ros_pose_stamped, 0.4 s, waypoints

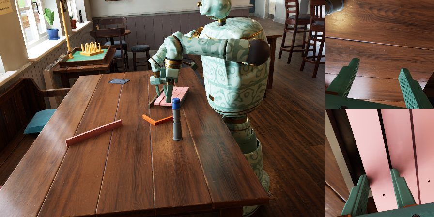R 343 -307 46, -11 9 -99, -81 57 14, 34. L 515 319 271, 21 0 -98, 34 94 7, 62. Base. Camera 862 1346 683, -27 -88 -39, -94 32 -6
right_pose: {position: {x: 0.3426, y: -0.3068, z: 0.0465}, orientation: {x: 0.459, y: -0.886, z: -0.063, w: 0.028}}
right_gripper: {position: 0.0339}
left_pose: {position: {x: 0.5146, y: 0.3194, z: 0.2706}, orientation: {x: 0.173, y: 0.979, z: 0.020, w: 0.101}}
left_gripper: {position: 0.0620}
base: {forward: 0.0000, left: 0.0000, turn_left: 0.000}

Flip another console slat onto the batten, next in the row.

right_pose: {position: {x: 0.3422, y: -0.3072, z: 0.0459}, orientation: {x: 0.459, y: -0.886, z: -0.063, w: 0.028}}
right_gripper: {position: 0.0468}
left_pose: {position: {x: 0.5145, y: 0.3194, z: 0.2706}, orientation: {x: 0.173, y: 0.979, z: 0.020, w: 0.101}}
